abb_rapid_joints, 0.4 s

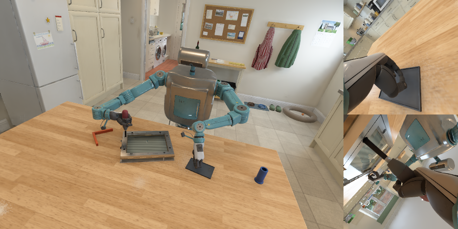R joints 70 41 -36 49 -35 97 6, 621 -251 937, 56 83 0, -82 56 7, 0, tips 35 62 103, 20 36 70, 6 35 69. L joints 99 28 -100 89 47 -78 95, 644 163 775, 0 0 -100, -91 -41 0, 0, tips 17 -38 106, 19 -52 108, 7 -44 70. Torso joints 170. Base. Camera 1406 153 1501, -86 -18 -48, -26 96 10
T_ROB_R: MoveAbsJ [70.4,40.5,-36.3,48.8,-35.4,97.4,6.2], vmax, fine, tool0;
T_ROB_R: g_MoveTo 0.0;
T_ROB_R: Set_thumb [35.5,62.4,103.3];
T_ROB_R: Set_index [20.0,35.8,69.8];
T_ROB_R: Set_middle [5.7,34.9,68.8];
T_ROB_L: MoveAbsJ [98.9,28.4,-99.5,89.2,46.9,-77.7,94.5], vmax, fine, tool0;
T_ROB_L: g_MoveTo 0.0;
T_ROB_L: Set_thumb [17.4,-38.3,106.3];
T_ROB_L: Set_index [19.1,-51.6,107.7];
T_ROB_L: Set_middle [6.7,-44.0,69.8];
Set_torso [170.5];
Set_base [0.0,0.0,0.0];

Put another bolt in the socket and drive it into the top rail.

T_ROB_R: MoveAbsJ [70.1,41.9,-35.5,52.9,-34.3,95.4,9.0], vmax, fine, tool0;
T_ROB_R: Set_thumb [34.2,65.5,102.3];
T_ROB_R: Set_index [22.7,45.9,55.0];
T_ROB_R: Set_middle [6.3,44.1,58.0];
T_ROB_L: MoveAbsJ [100.8,28.6,-99.1,91.8,46.8,-79.9,93.5], vmax, fine, tool0;
T_ROB_L: Set_thumb [17.3,-39.4,106.0];
T_ROB_L: Set_index [19.7,-50.2,106.7];
T_ROB_L: Set_middle [6.6,-44.0,69.2];
